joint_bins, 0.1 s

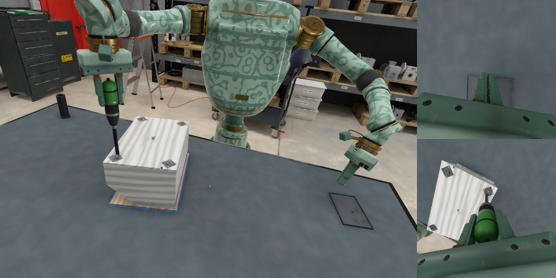R joints 87 45 -67 62 123 -129 23, 572 -397 333, 0 0 -100, 62 -79 0, 34. L joints 50 53 -60 80 102 -71 109, 519 323 108, 20 -35 -92, -92 25 -30, 2. Torso joints 385. Base. Camera 1129 -148 574, -86 2 -51, -4 99 10

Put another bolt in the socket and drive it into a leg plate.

128 128 128 128 128 128 128 58 126 129 130 136 124 133 120 0 128 128 128 128
